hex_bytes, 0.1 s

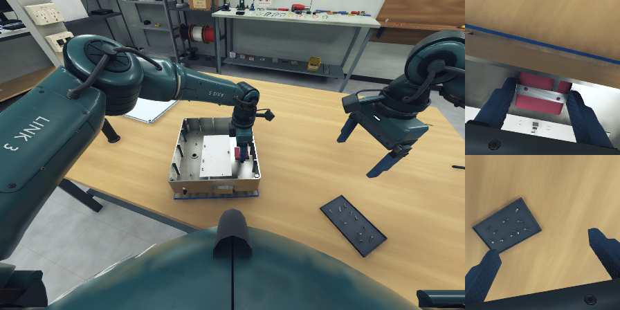R 298 296 270, 0 100 0, -18 0 98, 102. L 33 437 417, 0 100 0, 4 0 -100, 60. Base. Head 0 48. Camera 494, 0 74 67, 100 0 0

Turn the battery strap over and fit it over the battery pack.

80080080080080080011C8048017F1800800800524800800800800800
